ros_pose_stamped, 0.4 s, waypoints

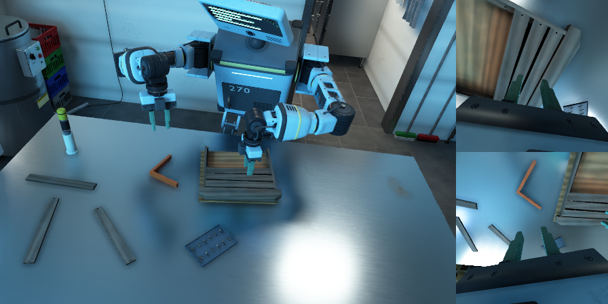R 562 -259 267, 12 7 -99, -50 86 1, 36. L 513 57 107, 1 1 -100, 92 38 1, 36. Base. Camera 1467 100 937, -77 -10 -63, -19 98 7
right_pose: {position: {x: 0.5619, y: -0.2594, z: 0.2674}, orientation: {x: -0.259, y: 0.963, z: 0.021, w: 0.066}}
right_gripper: {position: 0.0363}
left_pose: {position: {x: 0.5126, y: 0.0569, z: 0.1065}, orientation: {x: 0.555, y: 0.832, z: 0.005, w: 0.003}}
left_gripper: {position: 0.0363}
base: {forward: 0.0000, left: 0.0000, turn_left: 0.000}

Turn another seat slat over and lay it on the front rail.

right_pose: {position: {x: 0.5618, y: -0.2584, z: 0.2676}, orientation: {x: -0.259, y: 0.963, z: 0.021, w: 0.066}}
left_pose: {position: {x: 0.5125, y: 0.0575, z: 0.1065}, orientation: {x: 0.555, y: 0.832, z: 0.012, w: 0.005}}
base: {forward: 0.0323, left: -0.0394, turn_left: 0.067}
